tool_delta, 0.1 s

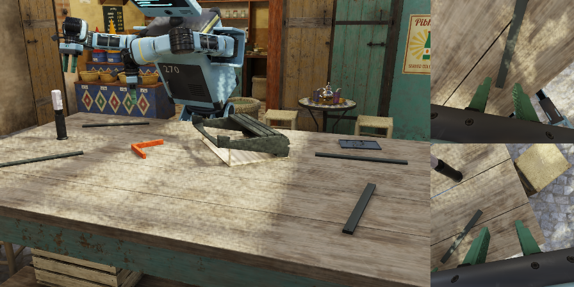R -691 244 1845, -14 96 -22, -86 0 52, 44. L -383 382 1785, 0 100 0, -16 0 99, 37. Base. Camera 498, 0 32 95, 100 1 0

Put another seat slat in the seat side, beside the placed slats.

R500500500 L499504529500500501500
